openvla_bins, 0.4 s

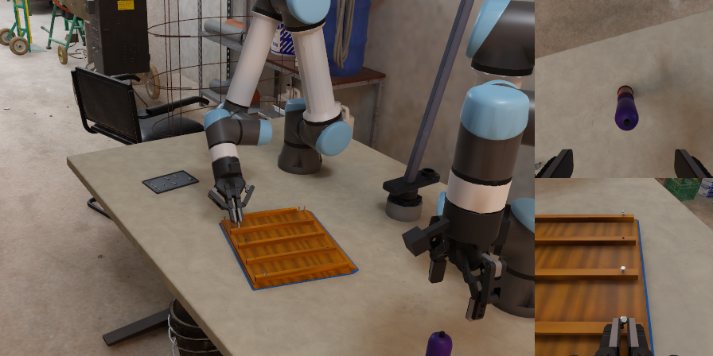R -82 94 1510, 21 92 -33, -95 11 -30, 6. L 268 165 828, -4 91 42, -32 -41 85, 85. Camera 1547, 4 -90 -43

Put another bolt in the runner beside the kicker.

127 131 130 128 128 128 15 128 128 128 128 128 128 255
